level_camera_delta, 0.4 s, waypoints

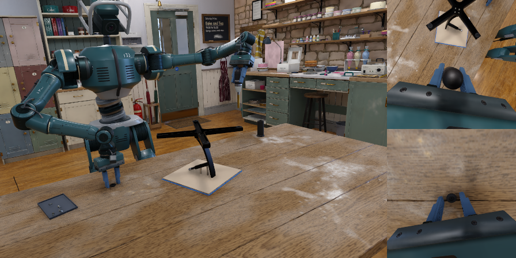R -369 499 1014, 0 100 0, -73 0 -68, 38. L 201 141 1298, -30 90 -32, -73 0 68, 34. Base. Camera 515, -2 27 96, 100 6 0

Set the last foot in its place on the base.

R500500500500500500472 L500499500500500500466 B500500500
